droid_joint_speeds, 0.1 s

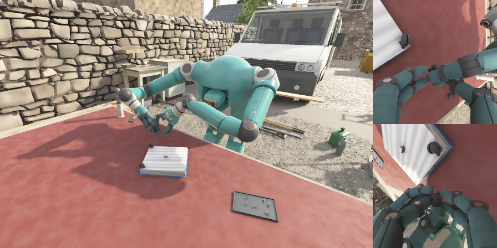R joints 52 58 -20 99 107 -92 138, 436 -178 863, -26 65 -71, -22 -76 -62, 14, tips 0 -14 145, 12 17 147, -12 16 146. L joints 79 26 -59 111 -134 65 4, 432 -169 864, 26 -65 -71, -10 -75 65, 26, tips 0 22 145, 12 -21 146, -12 -21 146. Torso joints 419. Base. Camera 1048 486 1312, -72 -55 -43, -61 79 2

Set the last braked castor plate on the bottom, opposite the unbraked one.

[0.00, 0.00, 0.00, 0.00, 0.00, 0.00, 0.00, 1.00, 0.000, 0.000, 0.000, 0.000, 0.000, 0.000, 0.000, 0.000, 0.000, 0.00, 0.00, 0.00, -0.01, 0.00, 0.00, -0.01, 0.80, 0.000, -0.028, 0.003, 0.000, 0.018, 0.000, 0.000, 0.027, -0.001, 0.000, 0.000, 0.000, 0.00]
